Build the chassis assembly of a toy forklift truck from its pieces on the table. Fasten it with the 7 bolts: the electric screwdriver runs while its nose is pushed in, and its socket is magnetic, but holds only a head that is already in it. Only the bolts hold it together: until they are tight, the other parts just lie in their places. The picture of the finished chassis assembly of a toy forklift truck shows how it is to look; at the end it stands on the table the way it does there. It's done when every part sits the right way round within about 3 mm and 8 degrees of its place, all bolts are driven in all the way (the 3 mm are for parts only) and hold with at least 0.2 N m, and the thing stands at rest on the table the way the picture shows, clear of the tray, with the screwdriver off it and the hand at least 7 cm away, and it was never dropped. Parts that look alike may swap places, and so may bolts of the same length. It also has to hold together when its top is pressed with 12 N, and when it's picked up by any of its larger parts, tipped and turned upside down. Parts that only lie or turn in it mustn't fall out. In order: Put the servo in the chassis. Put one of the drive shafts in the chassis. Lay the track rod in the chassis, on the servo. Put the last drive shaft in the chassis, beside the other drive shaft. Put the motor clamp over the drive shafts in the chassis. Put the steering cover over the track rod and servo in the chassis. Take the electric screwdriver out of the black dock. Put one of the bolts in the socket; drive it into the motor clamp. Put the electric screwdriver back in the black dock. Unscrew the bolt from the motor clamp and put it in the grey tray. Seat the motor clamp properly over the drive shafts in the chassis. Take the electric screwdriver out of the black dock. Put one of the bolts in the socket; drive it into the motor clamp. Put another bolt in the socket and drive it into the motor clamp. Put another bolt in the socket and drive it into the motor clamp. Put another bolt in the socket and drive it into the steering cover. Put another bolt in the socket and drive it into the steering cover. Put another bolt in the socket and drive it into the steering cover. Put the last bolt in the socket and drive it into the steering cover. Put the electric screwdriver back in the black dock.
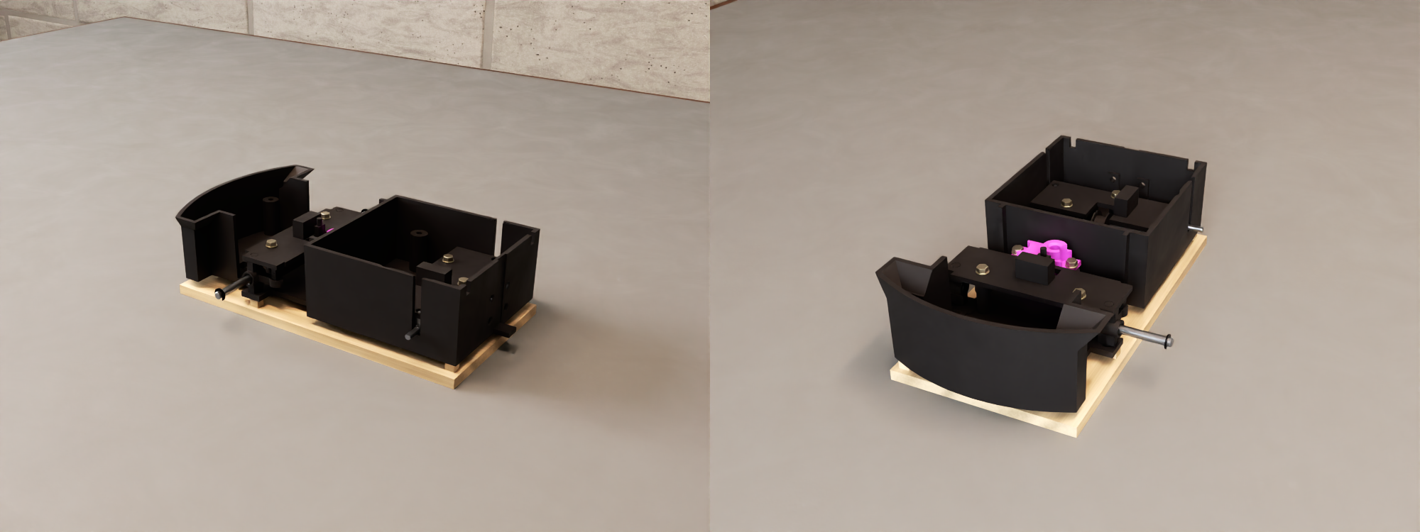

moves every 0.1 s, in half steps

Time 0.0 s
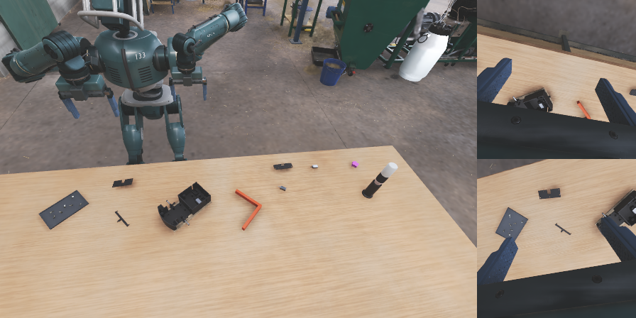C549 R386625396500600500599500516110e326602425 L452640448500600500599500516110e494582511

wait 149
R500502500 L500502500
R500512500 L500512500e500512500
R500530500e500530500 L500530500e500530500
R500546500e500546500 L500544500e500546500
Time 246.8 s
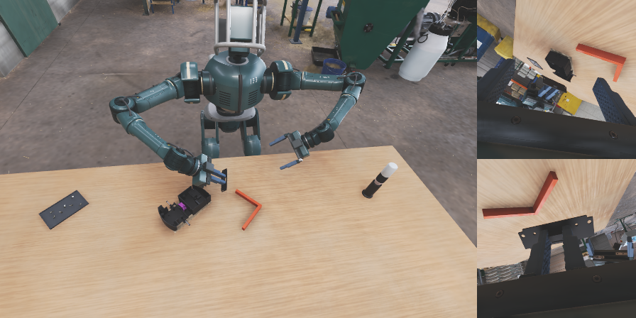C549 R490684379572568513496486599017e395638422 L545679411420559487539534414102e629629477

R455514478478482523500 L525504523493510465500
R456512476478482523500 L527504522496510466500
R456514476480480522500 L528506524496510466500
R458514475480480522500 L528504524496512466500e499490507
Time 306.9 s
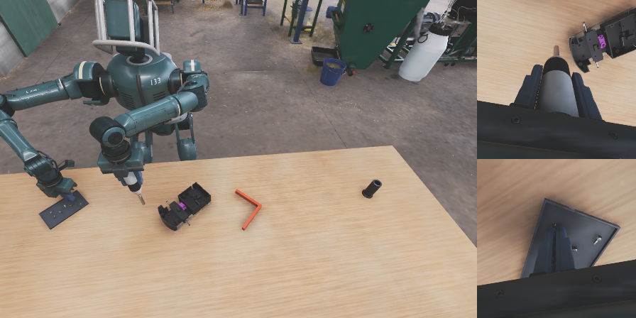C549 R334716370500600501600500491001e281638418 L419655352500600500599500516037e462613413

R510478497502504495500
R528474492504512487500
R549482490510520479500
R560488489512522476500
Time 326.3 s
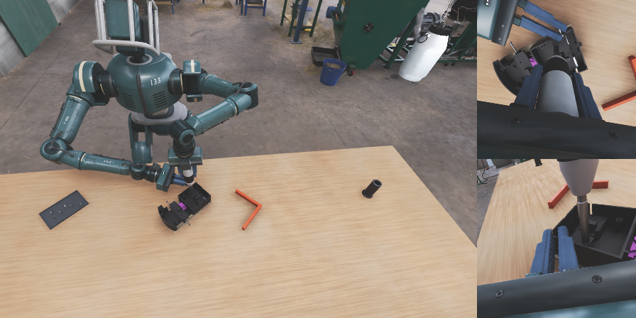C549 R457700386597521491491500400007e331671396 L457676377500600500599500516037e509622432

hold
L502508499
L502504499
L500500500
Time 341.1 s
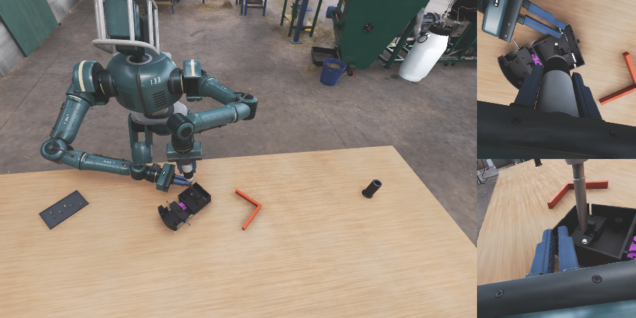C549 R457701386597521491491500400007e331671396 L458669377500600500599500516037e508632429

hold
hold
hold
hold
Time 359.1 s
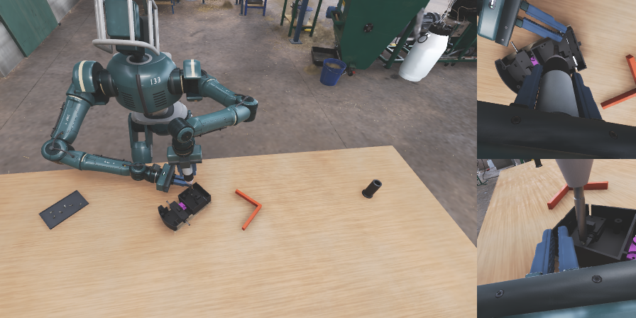C549 R458701386598520491491500400007e331672396 L457673377500600500599500516037e509635430

hold
hold
hold
hold
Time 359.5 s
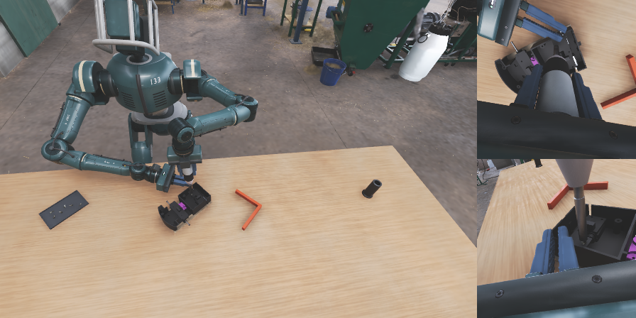C549 R457701386598520491491500400007e331672396 L457673377500600500599500516037e509635430

hold
hold
hold
hold
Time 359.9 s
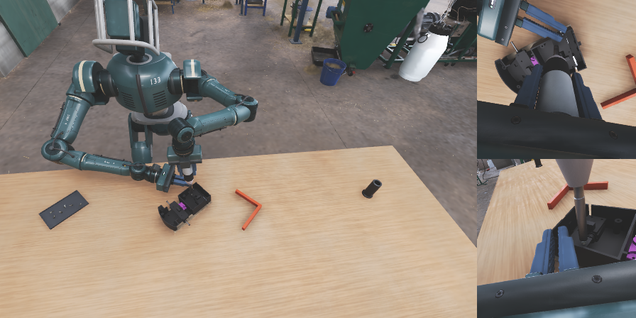C549 R457701386598520491491500400007e331672396 L457673377500600500599500516037e509635430

hold
hold
hold
hold
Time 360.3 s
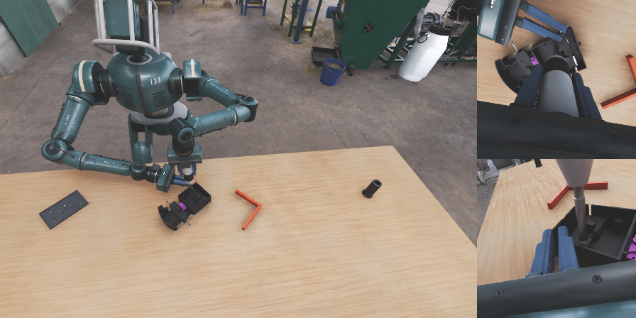C549 R457701386598520491491500400007e331672396 L457673377500600500599500516037e509635430

hold
hold
hold
hold
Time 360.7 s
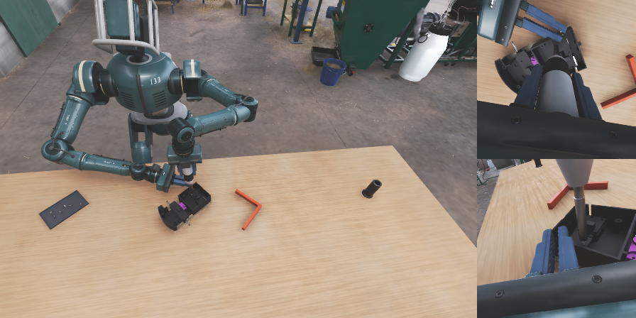C549 R457701386598520491491500400007e331672396 L457673377500600500599500516037e509635430

hold
hold
hold
hold
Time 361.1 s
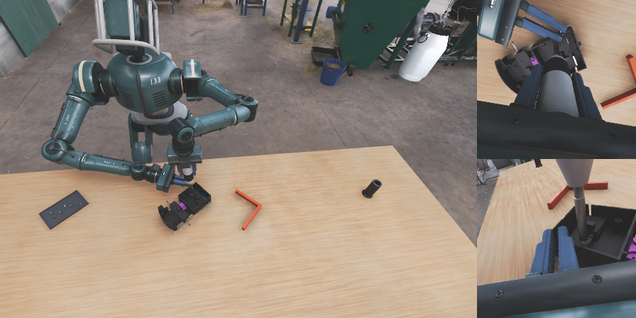C549 R457701386598520491491500400007e331672396 L457673377500600500599500516037e509635430

hold
hold
hold
hold
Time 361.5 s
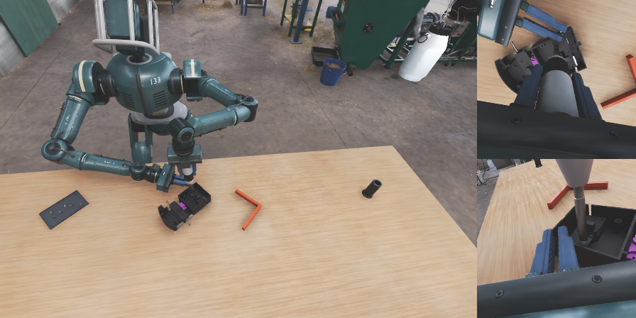C549 R457701386598520491491500400007e331672396 L457673377500600500599500516037e509635430

hold
hold
hold
hold
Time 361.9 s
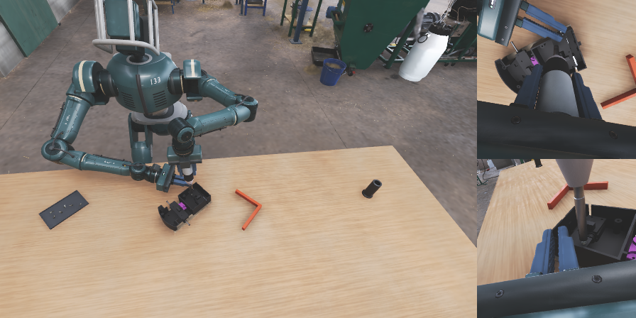C549 R457701386598520491491500400007e331672396 L457673377500600500599500516037e509635430

hold
hold
hold
hold
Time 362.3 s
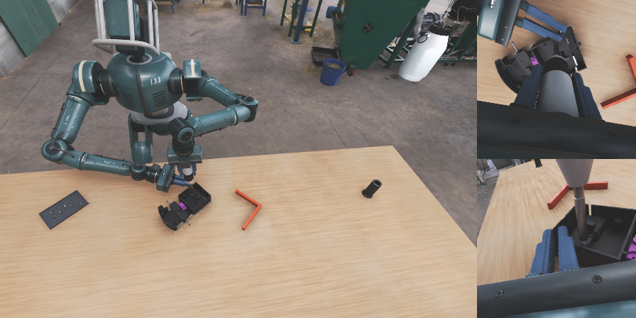C549 R457701386598520491491500400007e331672396 L457673377500600500599500516037e509635430

hold
hold
hold
hold
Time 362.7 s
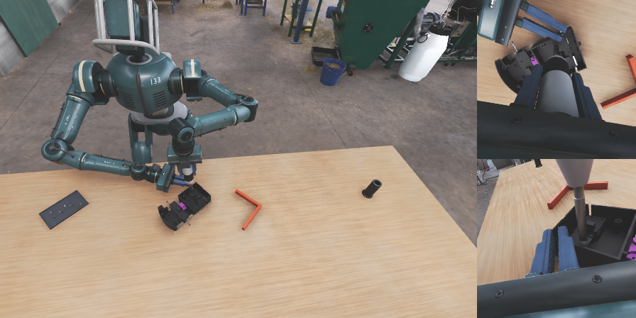C549 R457701386598520491491500400007e331672396 L457673377500600500599500516037e509635430

hold
hold
hold
hold
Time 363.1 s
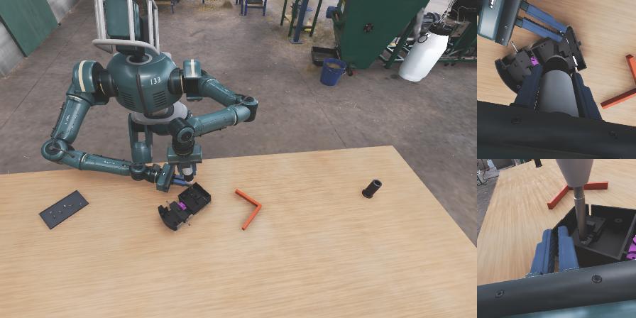C549 R457701386598520491491500400007e331672396 L457673377500600500599500516037e509635430

hold
hold
L501502497
L501504497
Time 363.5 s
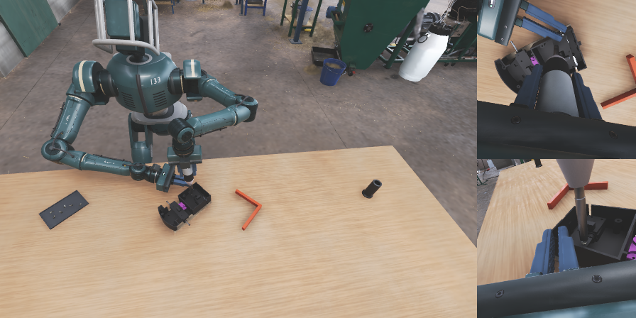C549 R457701386598520491491500400007e331672396 L457673377500600500599500516037e509635430

L499506498
L500504500
L500502500
hold
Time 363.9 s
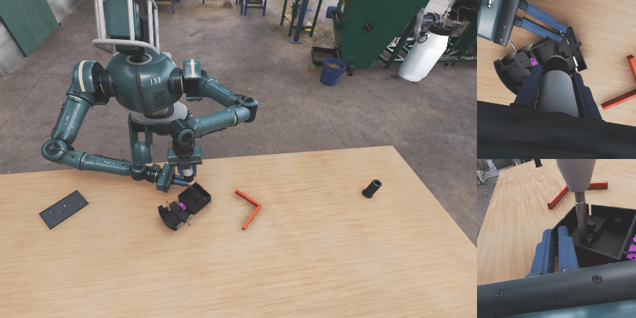C549 R457701386598520491491500400007e331672396 L457675377500600500599500516037e509635430

hold
hold
hold
hold
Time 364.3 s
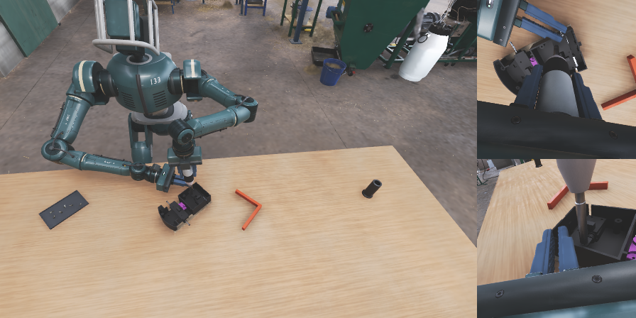C549 R457701386598520491491500400007e331672396 L457675377500600501599500516037e509635429

L499498498498494501500
L501498497498482501500
L501498497500472500500
L499498498498468501500
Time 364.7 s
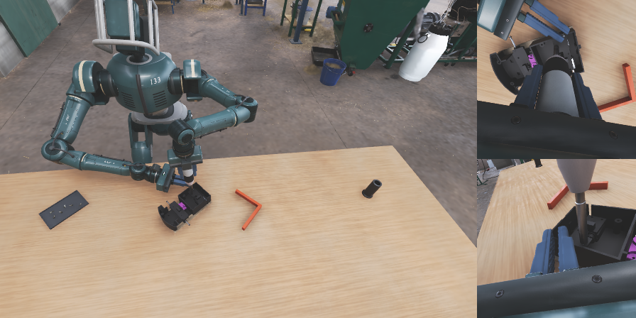C549 R457701386598520491491500400007e331672396 L457675377500600501596500528037e509635429

L500498500498468501500
L499498498500466500500
L499498498500466500500e498492501
L499498498498468501500
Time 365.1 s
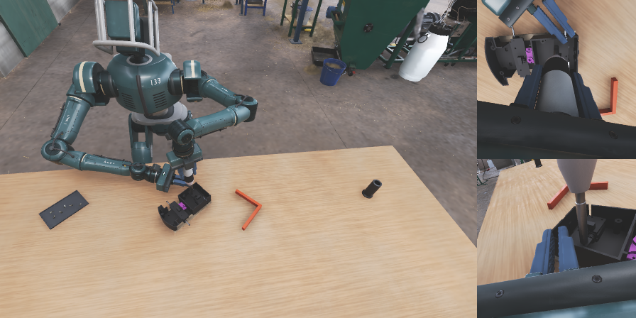C549 R458701386598520491491500400007e331672396 L457675377500600501585499553037e509635429

L501498497498468501500
L501498497498468501500
L501498497498468501500
L502498499497468499500
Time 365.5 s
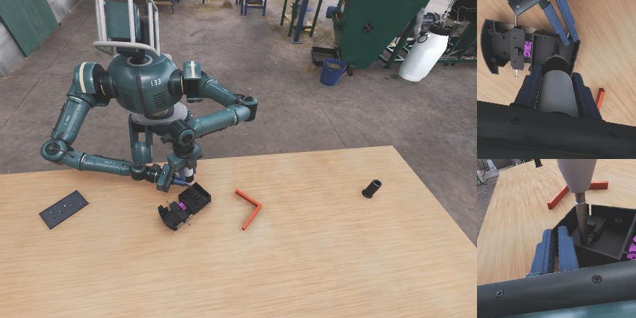C549 R457701386598520491491500400007e331672396 L457675377500600501572500570037e509634430

L500498500497468499500
L500498500499468498500
L500498500500468500500
L502498499500468500500
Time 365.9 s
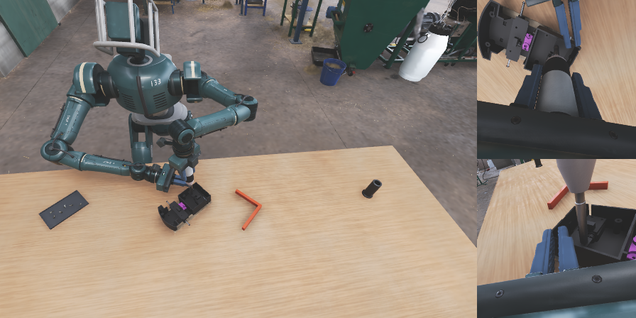C549 R457701386598520491491500400007e331672396 L457675377500600500550500586037e509634430

L499500498500468500500
L499500498499468498500
L499500498499468498500
L501498497500468500500
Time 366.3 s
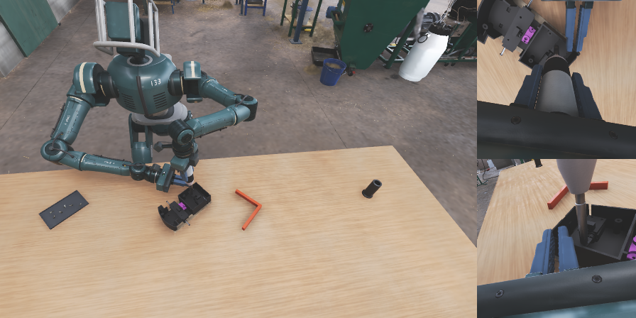C549 R457701386598520491491500400007e331672396 L457675377500600501528499596037e509634430

L501498497500474500500
L500498500499486498500
L500498500497496499500
hold
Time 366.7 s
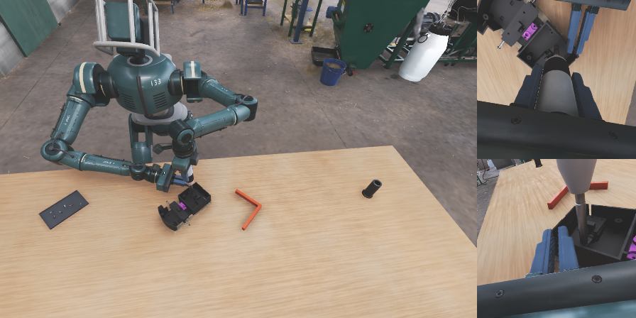C549 R457701386598520491491500400007e331672396 L457675377500600500519500598037e509634430

hold
hold
hold
hold
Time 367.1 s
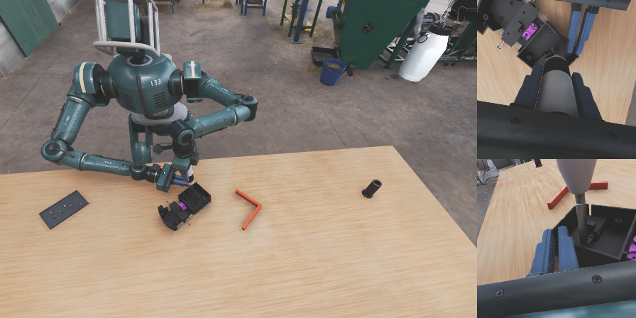C549 R458701386598520491491500400007e331672396 L457675377500600500519500598037e509634430

hold
hold
hold
hold
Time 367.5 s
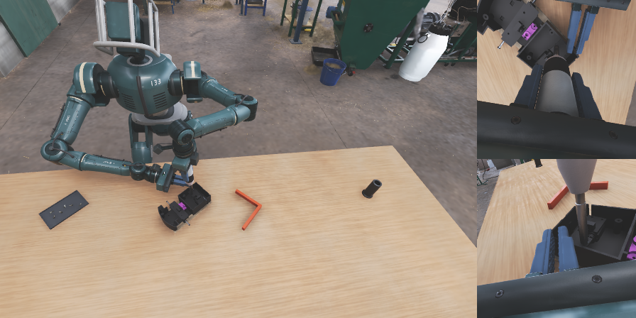C549 R457701386598520491491500400007e331672396 L457675377500600500519500598037e509634430

hold
hold
hold
hold
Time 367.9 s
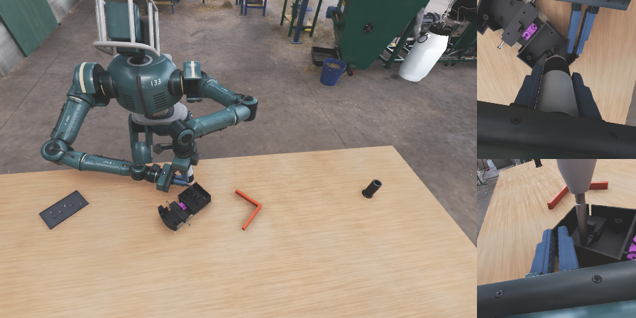C549 R457701386598520491491500400007e331672396 L457675377500600500519500598037e509634430

hold
hold
hold
hold
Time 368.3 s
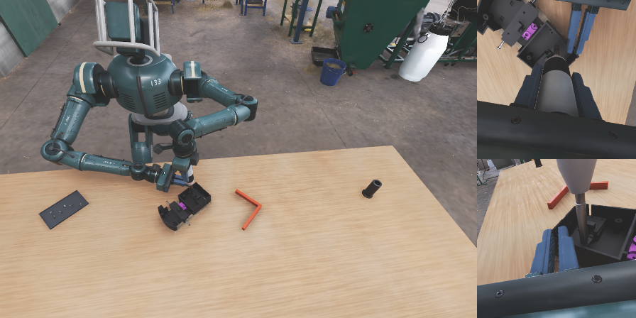C549 R457701386598520491491500400007e331672396 L457675377500600500519500598037e509634430

hold
hold
hold
hold
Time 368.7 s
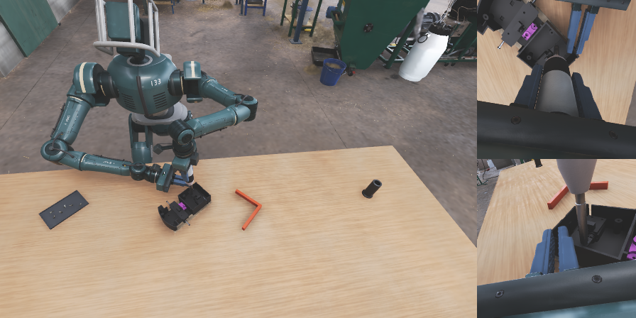C549 R457701386598520491491500400007e331672396 L457675377500600500519500598037e509634430

hold
hold
hold
hold
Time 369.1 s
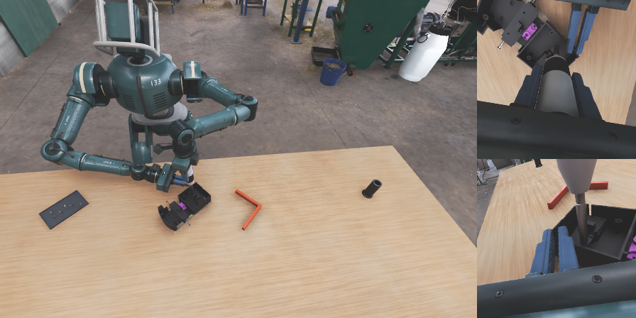C549 R457701386598520491491500400007e331672396 L457675377500600500519500598037e509634430

hold
hold
hold
hold
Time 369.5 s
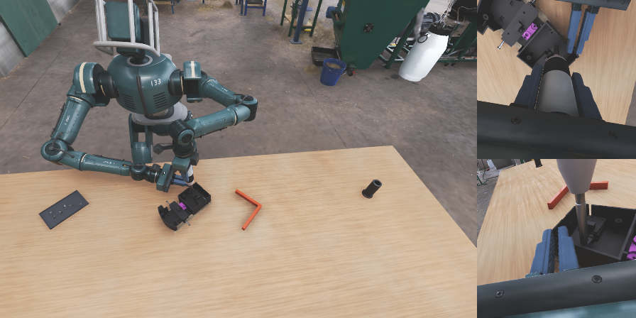C549 R457701386598520491491500400007e331672396 L457675377500600500519500598037e509634430

hold
hold
hold
hold
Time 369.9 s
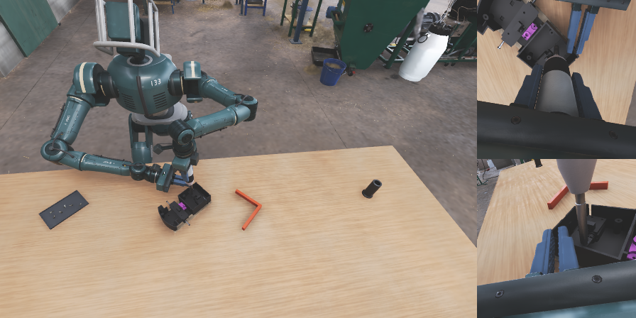C549 R457701386598520491491500400007e331672396 L457675377500600500519500598037e509634430

hold
hold
hold
hold
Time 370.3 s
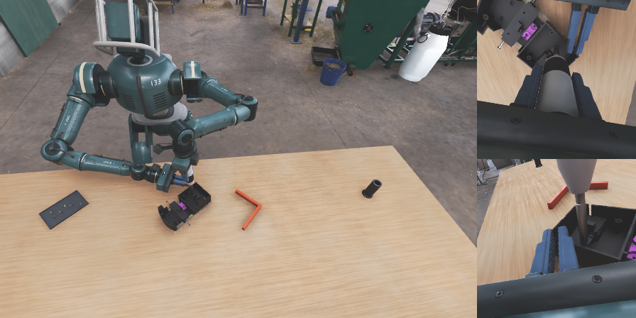C549 R457701386598520491491500400007e331672396 L457675377500600500519500598037e509634430

hold
hold
hold
hold
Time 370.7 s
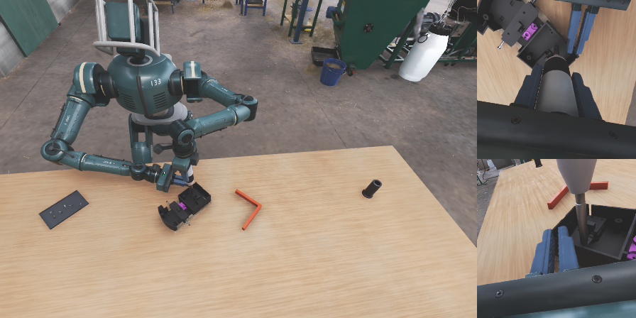C549 R457701386598520491491500400007e331672396 L457675377500600500519500598037e509634430

hold
hold
hold
hold
